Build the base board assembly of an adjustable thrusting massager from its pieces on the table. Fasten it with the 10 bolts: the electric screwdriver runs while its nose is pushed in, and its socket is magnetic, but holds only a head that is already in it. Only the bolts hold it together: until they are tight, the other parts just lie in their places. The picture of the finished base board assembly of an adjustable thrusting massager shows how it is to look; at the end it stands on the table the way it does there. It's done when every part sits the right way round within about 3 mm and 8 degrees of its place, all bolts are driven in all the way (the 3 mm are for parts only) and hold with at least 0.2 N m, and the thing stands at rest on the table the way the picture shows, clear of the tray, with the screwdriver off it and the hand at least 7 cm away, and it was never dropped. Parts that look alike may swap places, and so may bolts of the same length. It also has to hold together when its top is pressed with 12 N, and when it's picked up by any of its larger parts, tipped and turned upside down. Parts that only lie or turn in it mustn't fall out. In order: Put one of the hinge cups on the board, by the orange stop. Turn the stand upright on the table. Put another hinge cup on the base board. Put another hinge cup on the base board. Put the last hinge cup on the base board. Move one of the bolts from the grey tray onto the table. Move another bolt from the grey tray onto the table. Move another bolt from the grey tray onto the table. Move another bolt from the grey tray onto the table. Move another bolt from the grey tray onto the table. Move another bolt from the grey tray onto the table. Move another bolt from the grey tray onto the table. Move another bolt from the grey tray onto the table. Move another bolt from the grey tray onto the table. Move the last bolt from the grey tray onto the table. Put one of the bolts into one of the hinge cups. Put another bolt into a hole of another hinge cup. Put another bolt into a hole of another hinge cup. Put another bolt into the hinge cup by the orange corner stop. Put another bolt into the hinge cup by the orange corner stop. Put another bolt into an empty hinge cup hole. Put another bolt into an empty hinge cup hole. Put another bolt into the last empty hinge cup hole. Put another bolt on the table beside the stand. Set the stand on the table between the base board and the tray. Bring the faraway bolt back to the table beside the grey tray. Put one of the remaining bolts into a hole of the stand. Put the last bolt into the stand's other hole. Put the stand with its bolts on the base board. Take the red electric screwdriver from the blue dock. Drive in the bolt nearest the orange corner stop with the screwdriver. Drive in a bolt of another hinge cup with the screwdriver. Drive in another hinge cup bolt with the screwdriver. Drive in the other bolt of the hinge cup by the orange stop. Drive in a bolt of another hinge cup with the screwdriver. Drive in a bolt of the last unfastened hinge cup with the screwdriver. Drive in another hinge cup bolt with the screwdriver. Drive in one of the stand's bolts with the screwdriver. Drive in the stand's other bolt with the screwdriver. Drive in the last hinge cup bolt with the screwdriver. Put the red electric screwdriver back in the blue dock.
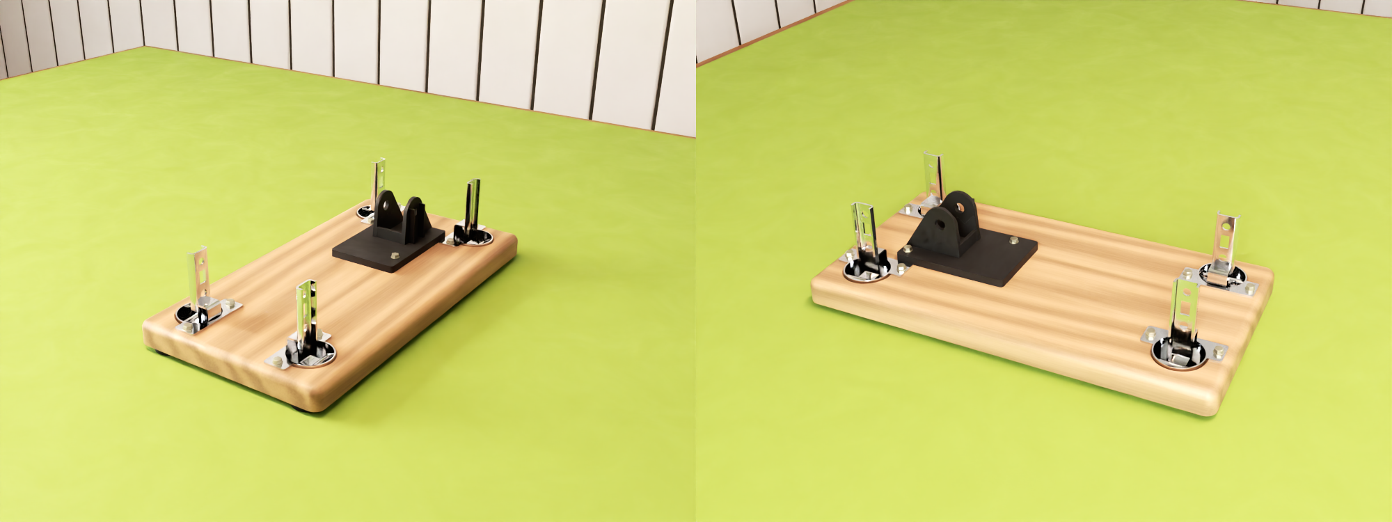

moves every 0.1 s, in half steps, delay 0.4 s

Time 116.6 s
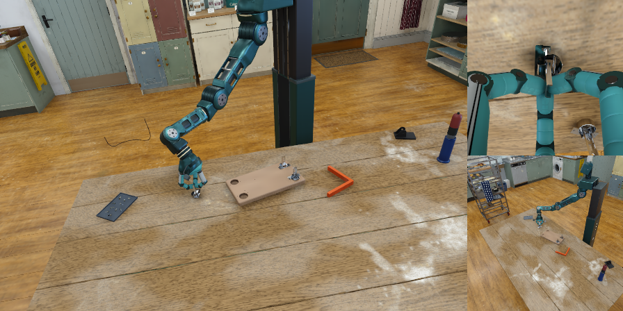C534 R445704505500600499414501550002t500491636i509505637m493504636e472632563

hold
hold
hold
Ri494496495
hold
Rm503498498
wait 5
Ri493496495
hold
hold
Rm503499498
R500498500
R500494500
R500488500
R500476500t500504497
R499470498
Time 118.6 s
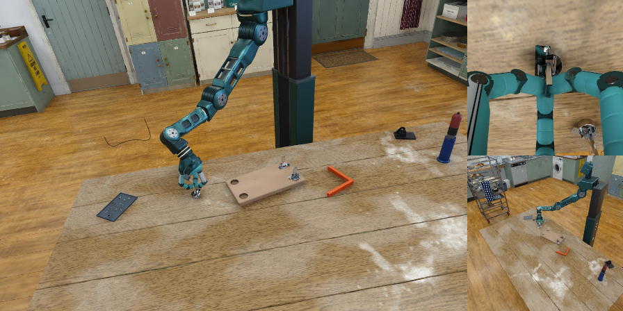C534 R445704505500600499414501550002t500491636i509505637m493504636e472632562

R500476500
R500486500
Rm503499499
Rm503499499
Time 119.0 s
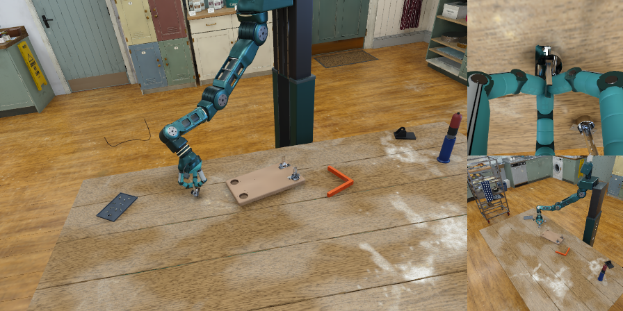C534 R445701504500600499414501550002t500491636i509505637m493504636e472633563

Rm503499499
Rm503499498
Rm503499498
Ri493496494m503499498
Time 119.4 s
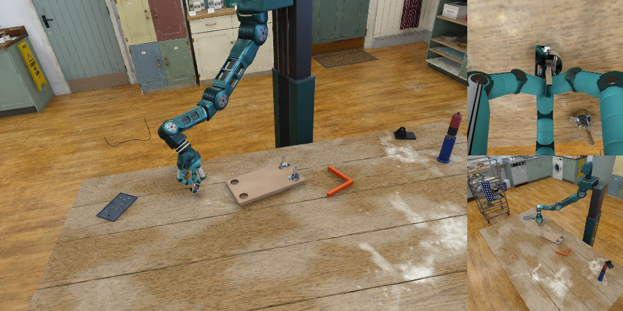C534 R445697504500600499414501550002t500491636i509505637m493504636e473634563

Rm503499498 B494500500
Rm503499498 B480500500
Rm503499498 B465500497
R502492508m503499498 B456501492
R498492513499502502500m503499498 B456501491
R492498509m503499498 B466501492
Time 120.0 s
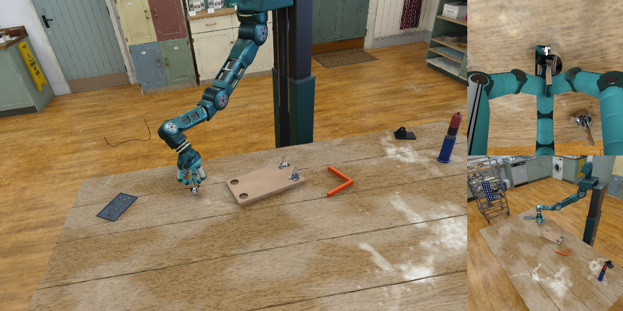C534 R446698504500600499413501550002t500491636i509505637m493504637e474633563

Rm502499498 B482501493
R489508493501500498500
R497506490
R507502489i492496494
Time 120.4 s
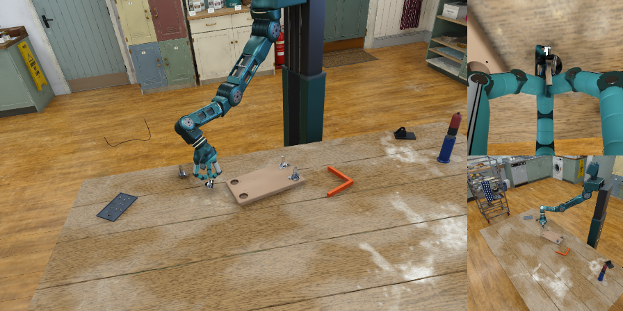C534 R462697511500600499413500549002t500491636i509505637m493504637e489634570

R515498493500498500500i492496494
R513494496i492496494
R506498498500498500500i492496494
Ri492496494
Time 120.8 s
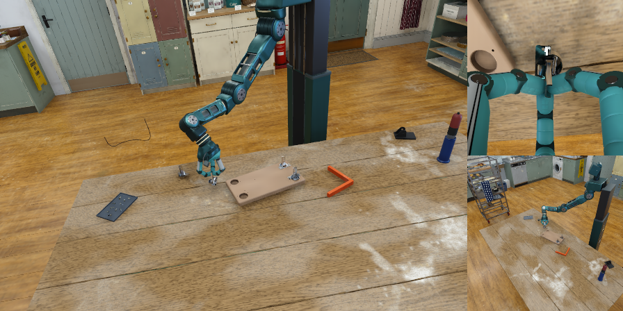C534 R463698514500600499414501551002t500491636i509505637m493504636e492633573

R496502501i492496494
R496498501i492496494
R502498501i492496494 B500500500
Ri492496494
